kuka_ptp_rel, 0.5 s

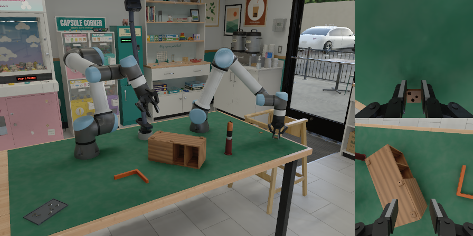R joints 9 -19 115 112 71 2, 433 -145 335, 21 36 -91, 22 -92 -31, 45. L joints -49 21 113 133 90 -100, 510 740 44, 0 -1 -100, -77 -64 1, 20. Camera 1676 -737 758, -81 48 -32, 51 86 0

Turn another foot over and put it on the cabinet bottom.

R: PTP_REL {A1 8.21, A2 5.58, A3 7.55, A4 32.52, A5 -8.61, A6 44.77}
L: PTP_REL {A1 5.70, A2 -0.03, A3 -11.23, A4 -26.64, A5 -4.45, A6 12.19}
L: GRIP(14.3)
